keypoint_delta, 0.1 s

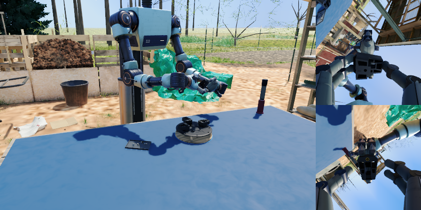R 242 281 1201, 63 26 73, -50 -60 63, 63, tips 0 -41 145, 12 40 146, -12 39 146. L 265 287 1223, -63 -26 -73, 60 -76 -25, 50, tips 0 34 145, 12 -34 146, -12 -34 146. Base. Camera 1289, 0 32 95, 100 0 0

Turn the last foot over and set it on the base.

R510505510502503498498497503t500500500i500500500m500500500 L500500500491511503508489496t500475493i500521495m500521495 B500500500
